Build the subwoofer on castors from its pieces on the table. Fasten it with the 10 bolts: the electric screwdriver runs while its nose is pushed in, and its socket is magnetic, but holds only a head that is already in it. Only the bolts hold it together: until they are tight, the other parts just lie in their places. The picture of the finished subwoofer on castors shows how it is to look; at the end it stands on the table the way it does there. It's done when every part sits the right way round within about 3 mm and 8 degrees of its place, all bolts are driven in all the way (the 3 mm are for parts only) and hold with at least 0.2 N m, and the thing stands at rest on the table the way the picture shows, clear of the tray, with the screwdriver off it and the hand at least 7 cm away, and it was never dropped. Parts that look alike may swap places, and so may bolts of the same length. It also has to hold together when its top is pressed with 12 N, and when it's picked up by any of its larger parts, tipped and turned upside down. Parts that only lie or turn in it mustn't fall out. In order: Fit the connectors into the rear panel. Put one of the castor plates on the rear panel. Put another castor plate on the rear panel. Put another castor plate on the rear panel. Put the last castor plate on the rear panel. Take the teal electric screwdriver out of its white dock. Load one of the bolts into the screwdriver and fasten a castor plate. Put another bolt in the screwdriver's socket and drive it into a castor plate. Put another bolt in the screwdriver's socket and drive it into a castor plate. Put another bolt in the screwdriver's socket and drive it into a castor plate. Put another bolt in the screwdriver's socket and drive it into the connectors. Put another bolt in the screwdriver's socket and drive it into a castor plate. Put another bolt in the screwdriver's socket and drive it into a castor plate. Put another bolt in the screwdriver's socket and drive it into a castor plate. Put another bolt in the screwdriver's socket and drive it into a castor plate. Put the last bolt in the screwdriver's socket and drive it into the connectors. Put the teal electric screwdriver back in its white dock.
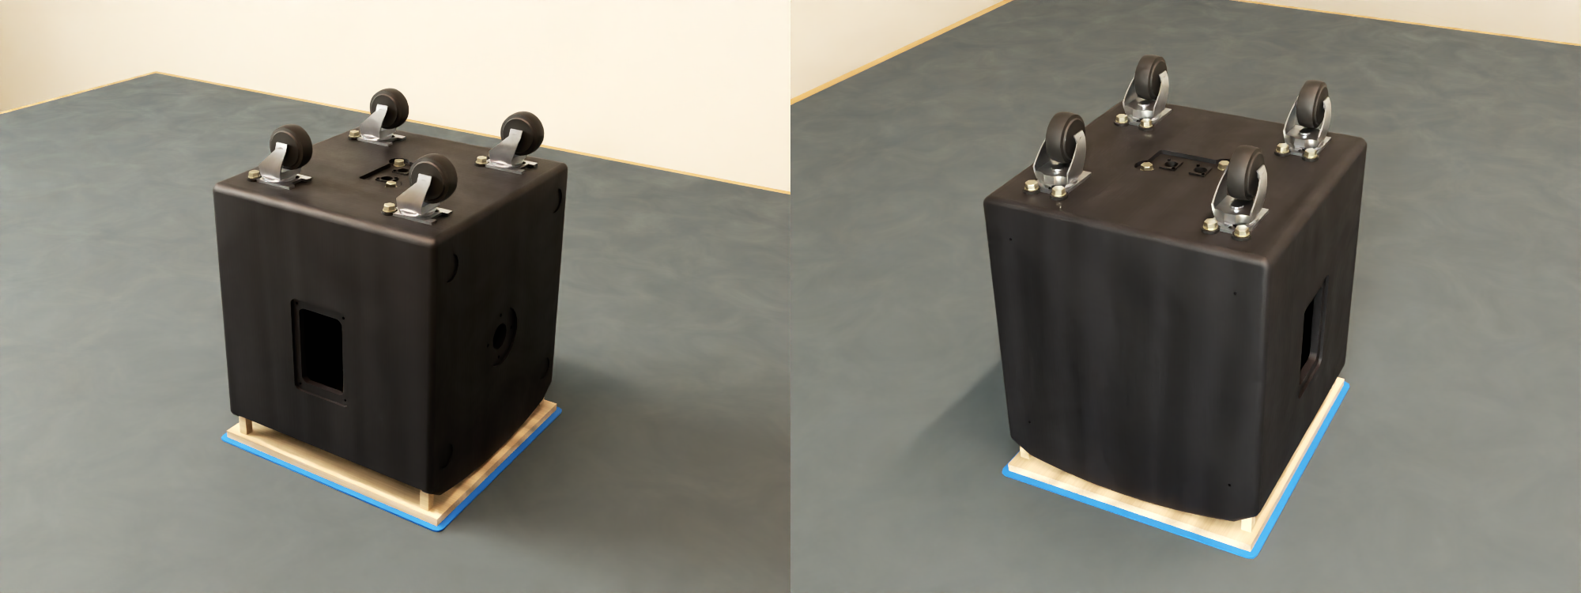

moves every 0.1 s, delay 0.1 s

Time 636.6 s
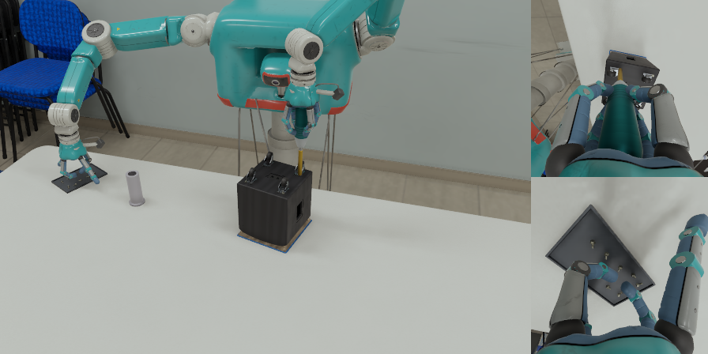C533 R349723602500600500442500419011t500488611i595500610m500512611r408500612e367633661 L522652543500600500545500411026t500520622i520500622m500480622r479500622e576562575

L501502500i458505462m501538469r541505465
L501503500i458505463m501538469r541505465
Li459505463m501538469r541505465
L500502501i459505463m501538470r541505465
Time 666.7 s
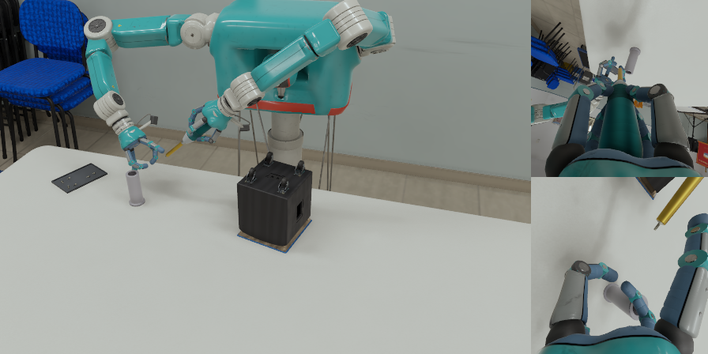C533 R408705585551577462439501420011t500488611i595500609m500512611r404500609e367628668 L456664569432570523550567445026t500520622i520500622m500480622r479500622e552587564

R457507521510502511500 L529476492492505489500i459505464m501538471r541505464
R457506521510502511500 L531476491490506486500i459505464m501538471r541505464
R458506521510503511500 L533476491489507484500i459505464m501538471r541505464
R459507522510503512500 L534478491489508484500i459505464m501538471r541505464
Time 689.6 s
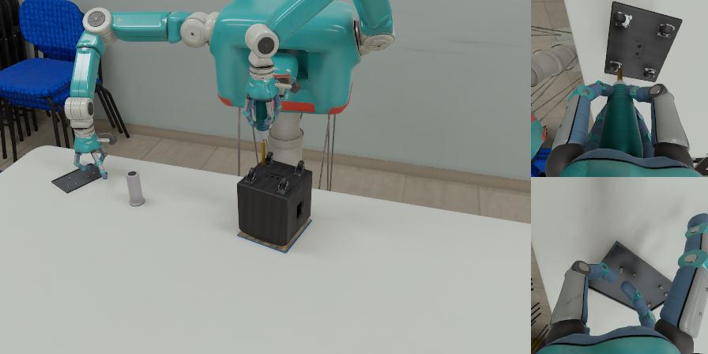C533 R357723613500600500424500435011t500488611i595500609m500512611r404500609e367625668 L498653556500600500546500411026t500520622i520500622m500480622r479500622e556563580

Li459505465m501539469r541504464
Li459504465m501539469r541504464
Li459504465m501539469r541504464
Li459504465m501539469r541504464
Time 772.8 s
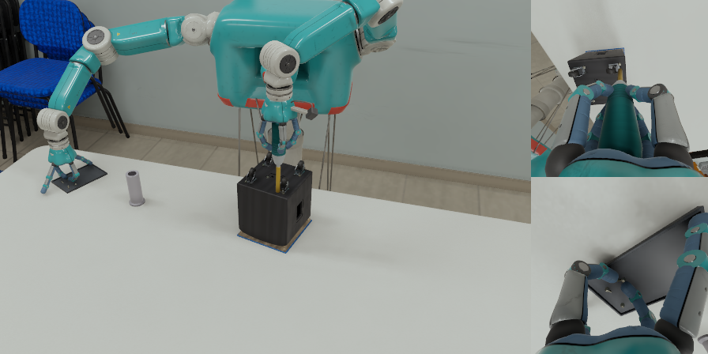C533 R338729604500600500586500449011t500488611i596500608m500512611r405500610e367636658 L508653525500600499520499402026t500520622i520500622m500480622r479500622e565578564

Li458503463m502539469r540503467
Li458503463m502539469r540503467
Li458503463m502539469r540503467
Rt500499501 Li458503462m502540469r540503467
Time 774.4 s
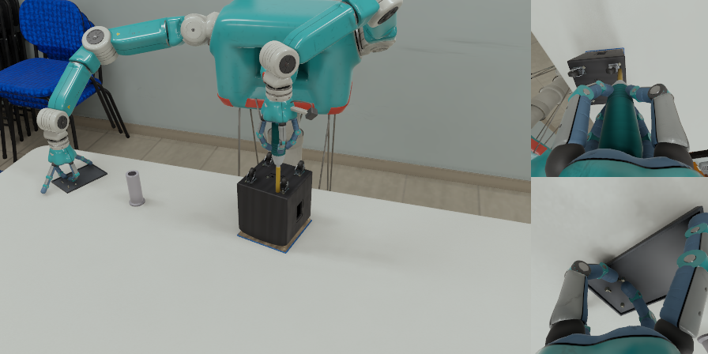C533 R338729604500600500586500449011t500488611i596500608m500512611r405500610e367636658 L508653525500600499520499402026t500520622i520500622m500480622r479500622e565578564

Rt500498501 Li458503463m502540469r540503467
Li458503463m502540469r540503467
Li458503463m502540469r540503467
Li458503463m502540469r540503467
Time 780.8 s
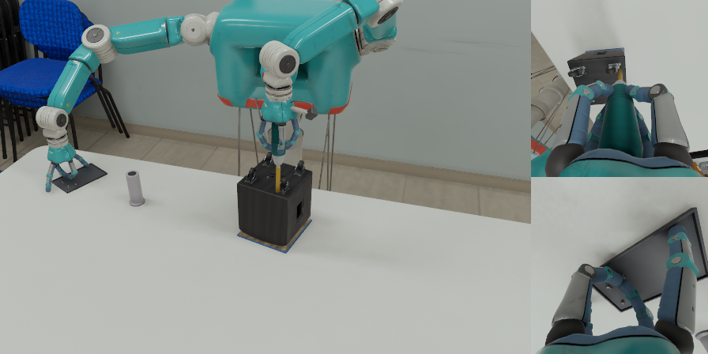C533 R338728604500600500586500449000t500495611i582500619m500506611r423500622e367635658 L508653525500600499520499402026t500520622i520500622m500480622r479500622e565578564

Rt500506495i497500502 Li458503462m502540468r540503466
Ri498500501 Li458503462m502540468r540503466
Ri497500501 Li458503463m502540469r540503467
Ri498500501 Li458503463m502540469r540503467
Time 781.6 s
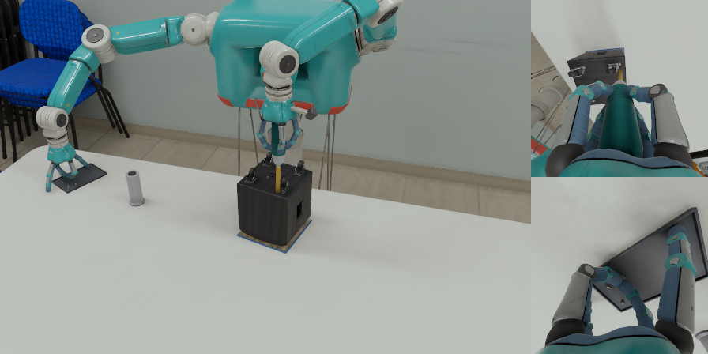C533 R338728604500600500586500449000t500495611i581500619m500506611r423500622e367635658 L508653525500600499520499402026t500520622i520500622m500480622r479500622e565578564

Ri496500502 Li458503463m502540469r540503467
Ri495500502 Li458503463m502540469r540503467
Ri496500502 Li458503463m502540469r540503467
Ri495500502 Li458503462m502540469r540503467
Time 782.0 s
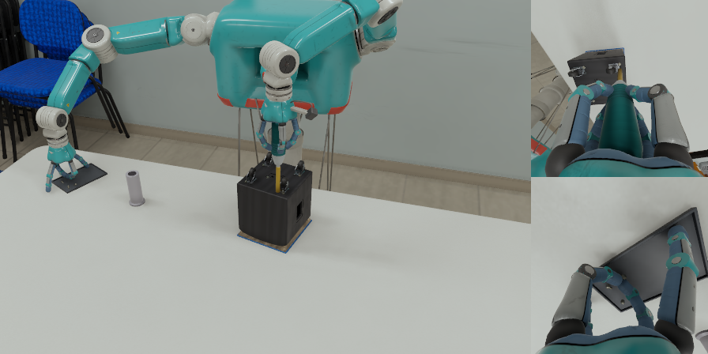C533 R338728604500600500586500449000t500495611i580500619m500506611r423500622e367635658 L508653525500600499520499402026t500520622i520500622m500480622r479500622e565578564

Li458503462m502540469r540503467
Li458503462m502540468r540503466
Li458503462m502540468r540503466
Li458503463m502540469r540503467
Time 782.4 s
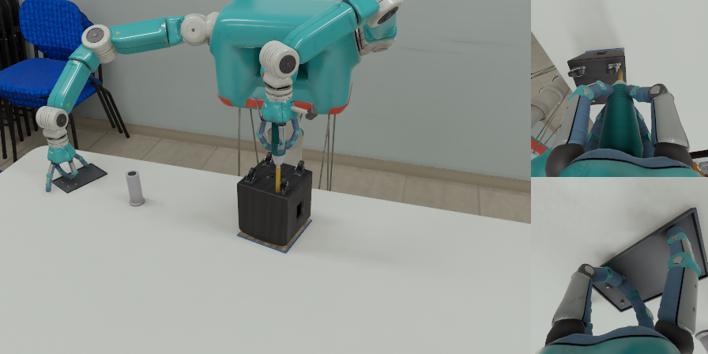C533 R338727604500600500586500449000t500495611i580500620m500506611r423500622e367635658 L508653525500600499520499402026t500520622i520500622m500480622r479500622e565578564

Ri496500502 Li458503463m502540469r540503467
Li458503463m502540469r540503467
Li458503462m502540469r540503467
Li458503462m502540469r540503467
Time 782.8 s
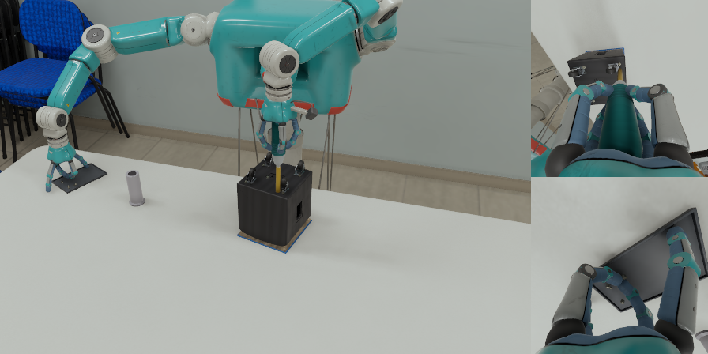C533 R338727604500600500586500449000t500495611i580500620m500506611r423500622e367635658 L508653525500600499520499402026t500520622i520500622m500480622r479500622e565578564

Li458503462m502540468r540503466
Li458503462m502540468r540503466
Li458503463m502540469r540503467
Li458503463m502540469r540503467
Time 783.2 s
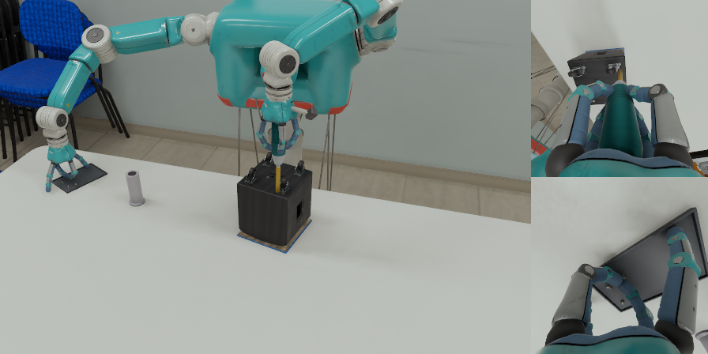C533 R338727604500600500586500449000t500495611i580500620m500506611r423500622e367635658 L508653525500600499520499402026t500520622i520500622m500480622r479500622e565578564

Li458503462m502540469r540503467
Rm500488490 Li458503462m502540469r540503467
Li458503462m502540468r540503466
Li458503462m502540468r540503466
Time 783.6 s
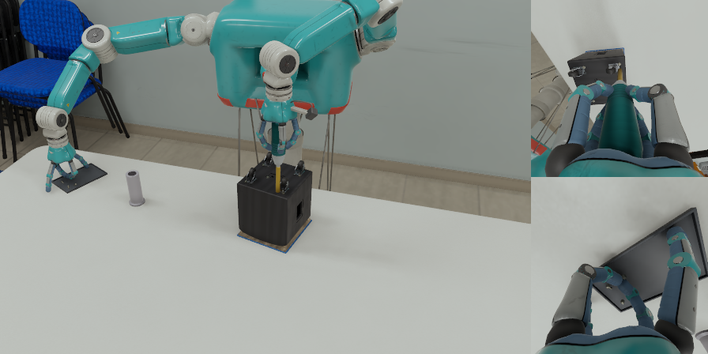C533 R338727604500600500586500449000t500495611i580500620m500506611r423500622e367635658 L508653525500600499520499402026t500520622i520500622m500480622r479500622e565578564

Li458503463m502540469r540503467
Li458503463m502540469r540503467
Li458503462m502540469r540503467
Li458503462m502540469r540503467
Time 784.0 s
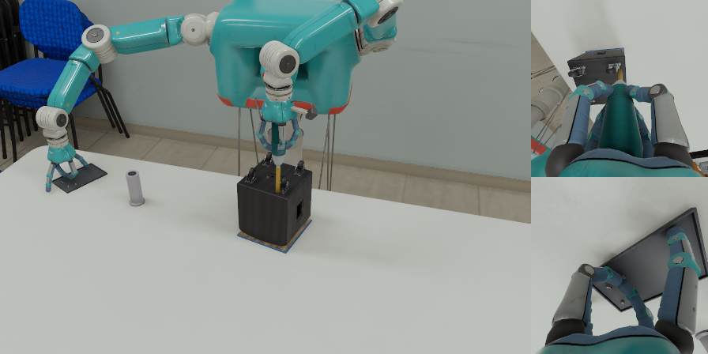C533 R338727604500600500586500449000t500495611i580500620m500506611r423500622e367635658 L508653525500600499520499402026t500520622i520500622m500480622r479500622e565578564

Li458503462m502540468r540503466
Li458503462m502540468r540503466
Li458503462m502540468r540503466
Li458503463m502540469r540503467
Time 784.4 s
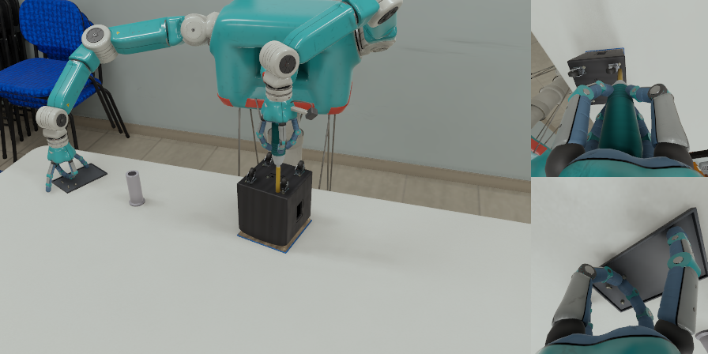C533 R338727604500600500586500449000t500495611i580500620m500506611r423500622e367635658 L508653525500600499520499402026t500520622i520500622m500480622r479500622e565578564

Li458503463m502540469r540503467
Li458503462m502540469r540503467
Li458503462m502540469r540503467
Li458503462m502540468r540503466
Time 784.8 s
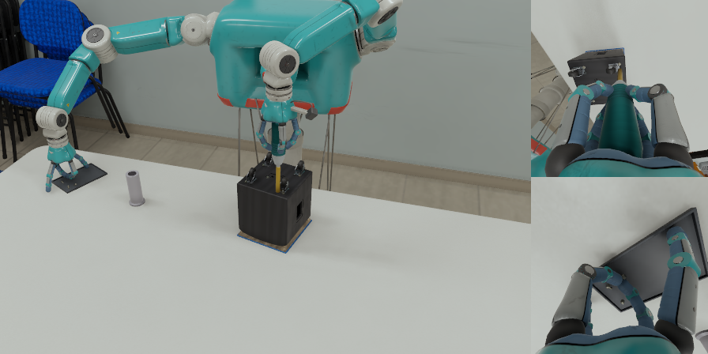C533 R338727604500600500586500449000t500495611i580500620m500506611r423500622e367635658 L508653525500600499520499402026t500520622i520500622m500480622r479500622e565578564

Li458503462m502540468r540503466
Li458503462m502540468r540503466
Li458503463m502540469r540503467
Li458503463m502540469r540503467
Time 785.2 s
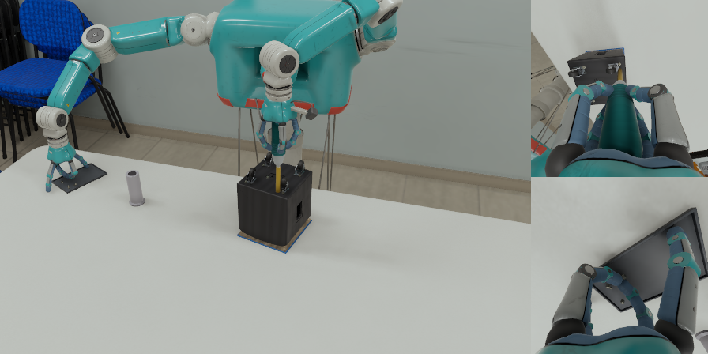C533 R338727604500600500586500449000t500495611i580500620m500506611r423500622e367635658 L508653525500600499520499402026t500520622i520500622m500480622r479500622e565578564

Li458503462m502540469r540503467
Li458503462m502540469r540503467
Li458503462m502540468r540503466
Li458503462m502540468r540503466
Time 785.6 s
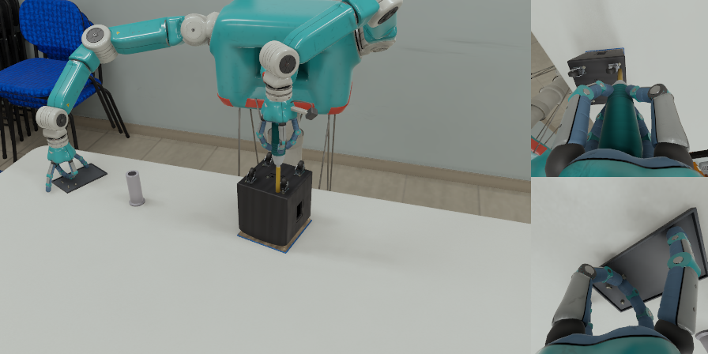C533 R338727604500600500586500449000t500495611i580500620m500506611r423500622e367635658 L508653525500600499520499402026t500520622i520500622m500480622r479500622e565578564

Li458503462m502540468r540503466
Li458503463m502540469r540503467
Li458503462m502540469r540503467
Li458503462m502540469r540503467
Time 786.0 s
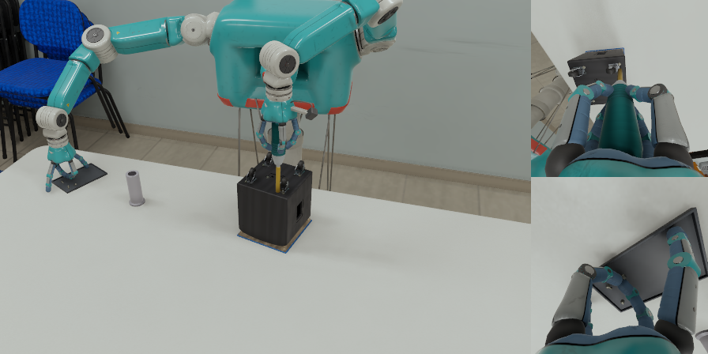C533 R338727604500600500586500449000t500495611i580500620m500506611r423500622e367635658 L508653525500600499520499402026t500520622i520500622m500480622r479500622e565578564

Li458503462m502540468r540503466
Li458503462m502540468r540503466
Li458503462m502540468r540503466
Li458503462m502540469r540503467
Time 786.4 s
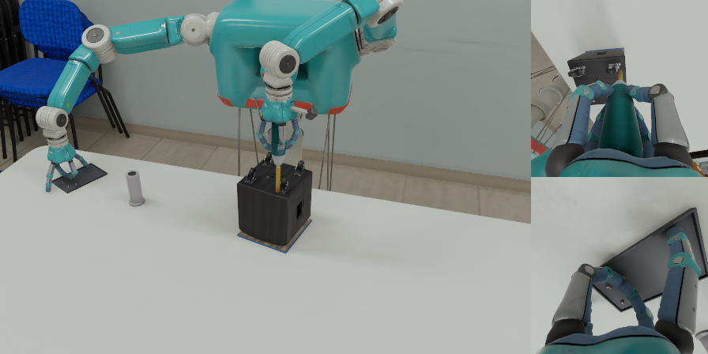C533 R338727604500600500586500449000t500495611i580500620m500506611r423500622e367635658 L508653525500600499520499402026t500520622i520500622m500480622r479500622e565578564

Li458503462m502540469r540503467
Li458503462m502540468r540503466
Li458503462m502540468r540503466
Li458503462m502540468r540503466
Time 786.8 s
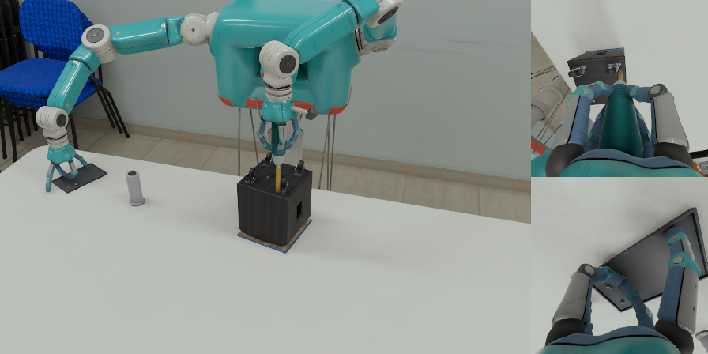C533 R338727604500600500586500449000t500495611i580500620m500506611r423500622e367635658 L508653525500600499520499402026t500520622i520500622m500480622r479500622e565578564

Li458503462m502540469r540503467
Li458503462m502540469r540503467
Li458503462m502540468r540503466
Li458503462m502540468r540503466
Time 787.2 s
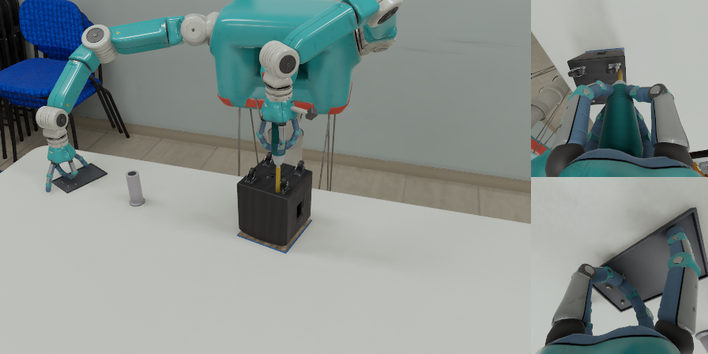C533 R338727604500600500586500449000t500495611i580500620m500506611r423500622e367635658 L508653525500600499520499402026t500520622i520500622m500480622r479500622e565578564

Li458503462m502540468r540503466
Li458503462m502540469r540503467
Li458503462m502540469r540503467
Li458503462m502540468r540503466
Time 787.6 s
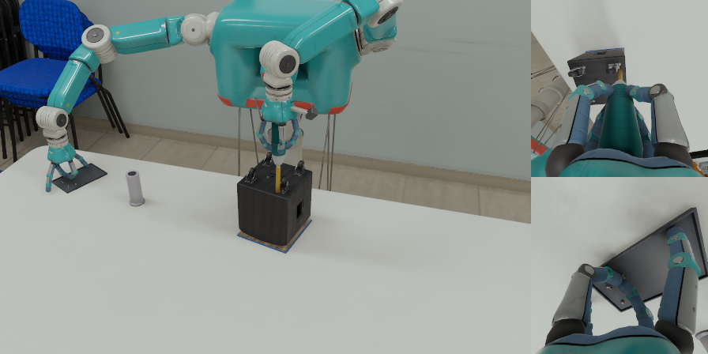C533 R338727604500600500586500449000t500495611i580500620m500506611r423500622e367635658 L508653525500600499520499402026t500520622i520500622m500480622r479500622e565578564

Li458503462m502540468r540503466
Li458503462m502540468r540503466
R502498499499496500500 L500500500i458503462m502540469r540503467
R505496498499491499500t500506496 L500494500i458503462m502540469r540503467
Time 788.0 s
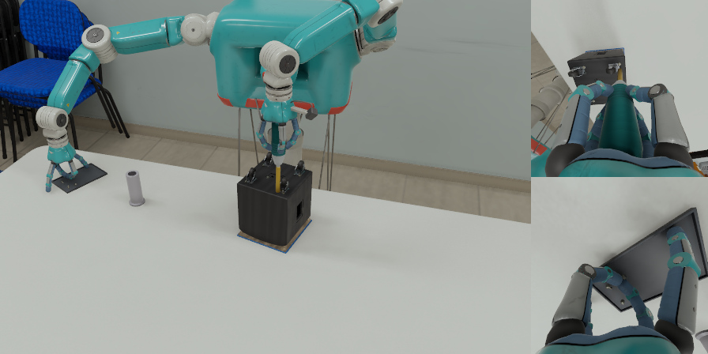C533 R338727604500600500586500450000t500495611i580500620m500506611r423500622e367635658 L508653525500600499520499402026t500520622i520500622m500480622r479500622e565578564

R510492497498483498500 L499484501i458503463m502540469r540503467
R515487497496473497500 L499474502i458503463m502540469r540503467
R518484497494467497500 L497469505500500502500i458503462m502540468r540503466
R519483496494465497500 L494475509501500504500i458503462m502540468r540503466
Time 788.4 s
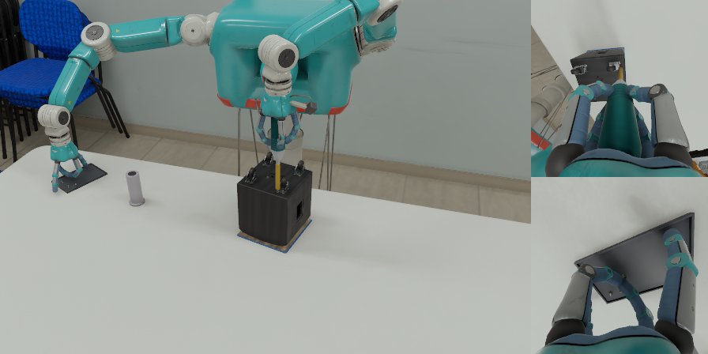C533 R344724603504600497598495479000t500495611i576500621m500506611r424500622e367631661 L507646525500600500519500402026t500520622i520500622m500480622r479500622e566575566

R520484495494465497500 L490484512502501505500i458503462m502540468r540503466
R520484494493464497500 L487491514502501506500i458503462m502540468r540503466
R519483494492464498500 L486495515502501507500i458503462m502540468r540503466
R518483494491464499500 L486495515502502507500i458503462m502540468r540503466
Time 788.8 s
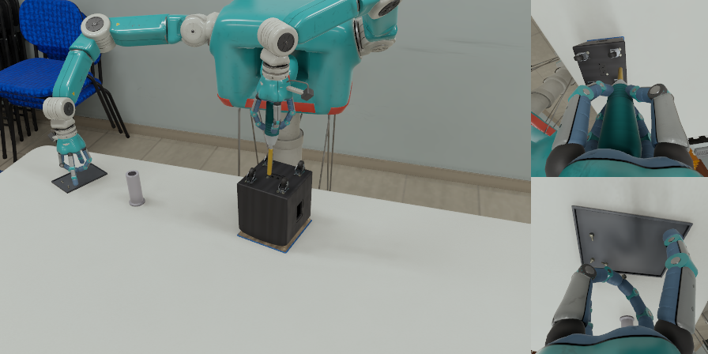C533 R352718600512599491594492533000t500495611i576500621m500506611r424500622e367626663 L502641530492600502518504402026t500520622i520500622m500480622r479500622e567574567

R518483494490464499500 L486495515502502507500i458503462m502540468r540503466
R519483494490464499500 L485495515502501507500i458503462m502540468r540503466
R520483495490465500500 L486494515502501507500i458503462m502540468r540503466
R521483496489465501500 L486494515502501507500i458503462m502540468r540503466
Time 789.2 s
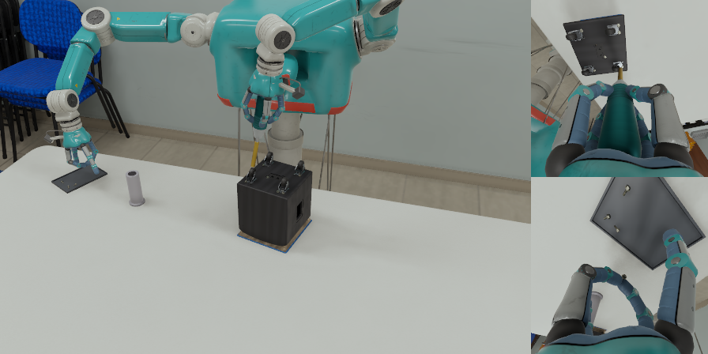C533 R361711597519597485564499577000t500495611i576500621m500506611r424500622e367622666 L495640536481598505515508402026t500520622i520500622m500480622r479500622e568573567

R521483496488465501500 L486495514502501507500i458503462m502540468r540503466
R520484496488466501500 L486495514502502507500i458503462m502540468r540503466
R519483496487466502500 L486495514502501507500i458503462m502540468r540503466
R520483496486466503500 L487496515502501507500i458503462m502540468r540503466
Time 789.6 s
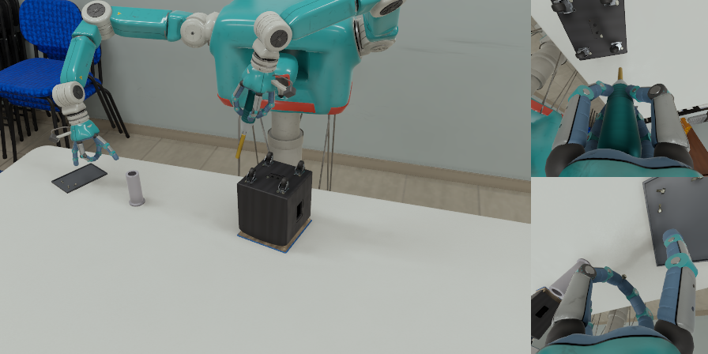C533 R370704595526594480517515597000t500495611i576500621m500506611r424500622e367617668 L489638542472595509512513402026t500520622i520500622m500480622r479500622e569573567

R520484495485466503500 L487498515502501507500i458503462m502540468r540503466
R521486495485466503500 L487501514502501507500i458503462m502540468r540503466
R522489494484467504500 L487504513502502507500i458503462m502540468r540503466
R523493493484467504500 L488507512502502507500i458503462m502540468r540503466
